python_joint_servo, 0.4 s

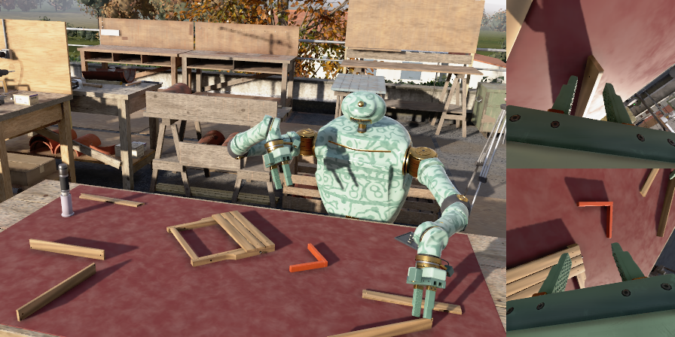R joints 106 44 -57 107 -120 110 58, 568 -144 225, 25 43 -87, 43 75 50, 62. L joints 95 36 -66 51 77 -72 -14, 805 395 43, 57 10 -82, 60 63 50, 40. Torso joints 142. Base. Camera 1991 502 826, -83 -45 -33, -49 87 3
right.servo_j([1.847, 0.775, -0.998, 1.861, -2.095, 1.916, 1.005])
right.gripper.move(0.062)
left.servo_j([1.655, 0.633, -1.160, 0.892, 1.350, -1.265, -0.241])
left.gripper.move(0.040)
torso.move(0.142)
base.move(0.000, 0.000, 0.000)

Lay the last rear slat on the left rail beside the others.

left.servo_j([1.649, 0.597, -1.157, 0.818, 1.336, -1.221, -0.289])
